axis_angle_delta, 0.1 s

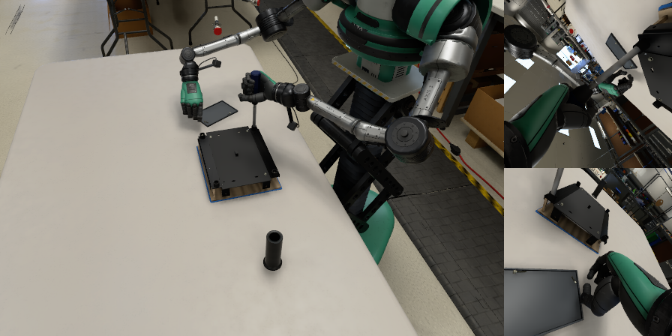R 496 -313 22, 2 6 -100, 31 95 6, 2, tips 18 35 106, 18 60 108, 7 44 74, -10 40 66, -22 39 59. L 423 -157 198, 90 -44 -7, 44 89 12, 0, tips 35 -64 102, 20 -38 67, 5 -37 67, -9 -33 63, -22 -32 60. Base. Camera 865 750 819, -36 -64 -68, -88 48 1

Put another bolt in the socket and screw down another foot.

right position: 0.0 0.0 0.0; gripper: 0.1; thumb: 0.0 0.0 0.0; index: 0.0 -0.1 0.0; middle: 0.0 0.0 0.0; ring: 0.0 0.0 0.0; little: 0.1 0.0 0.0
left position: -0.2 0.0 -0.1; rotation: -0.09 -1.00 0.05 0.3; thumb: 0.0 -0.1 -0.1; index: 0.0 -0.7 -0.8; middle: 0.0 -0.9 -0.9; ring: -0.1 -1.0 -1.0; little: -0.1 -0.9 -1.3
